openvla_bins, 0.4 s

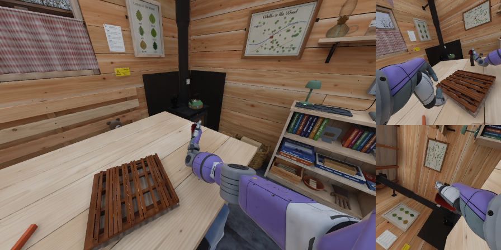R 2 0 751, -58 -66 47, 81 -39 44, 0, tips 58 99 78, 23 67 97, 5 67 100, -12 64 95. L -411 213 234, 37 54 76, 5 81 -59, 11, tips 17 -28 106, 18 -66 107, 7 -44 74, -10 -40 65. Base. Head -28 28. Camera 531, 0 -88 -47

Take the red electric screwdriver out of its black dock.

129 126 132 123 127 128 0 126 129 128 128 125 126 128 124 124 128 125 124 128 128 128 128 128 128 31 128 128 128 128 128 128 128 128 128 128 128 128 128 128 128 128 128
